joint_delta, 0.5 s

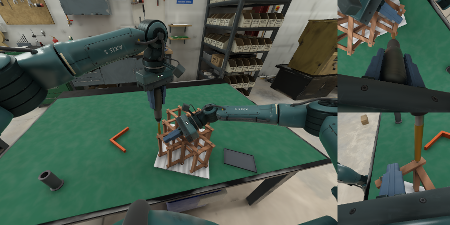R joints 82 50 -105 95 -26 44 -93, 445 -76 186, -9 89 -46, 99 10 0, 0. L joints 103 1 -85 66 -79 99 -83, 486 -52 343, 1 -1 -100, -50 87 -1, 34. Torso joints 408. Base. Head -12 38. Camera 113 -17 589, 77 -16 -61, -20 -98 0

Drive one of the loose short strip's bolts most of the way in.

R499496493496494499503500 L494500497499498495498466 B500500500 E500500
